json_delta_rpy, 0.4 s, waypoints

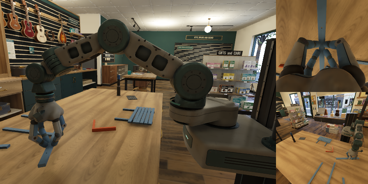R 685 137 84, -2 0 -100, 96 -29 -2, 22, tips 0 -21 156, 20 0 156, 0 20 156, -21 0 156. Base. Camera 277 583 398, 16 -96 -21, -99 -17 4

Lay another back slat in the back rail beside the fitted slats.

{"arm": {"position": {"x": -45.5, "y": -137.9, "z": 1.4}, "rotation": {"roll": -0.6, "pitch": 2.9, "yaw": -8.1}, "grip": 0.04, "thumb": {"thumb_x": 0.0, "thumb_y": 10.9, "thumb_z": -5.9}, "index": {"index_x": -18.9, "index_y": 0.0, "index_z": -10.0}, "middle": {"middle_x": 0.0, "middle_y": -16.0, "middle_z": -8.9}, "ring": {"ring_x": 18.0, "ring_y": 0.0, "ring_z": -9.0}}}
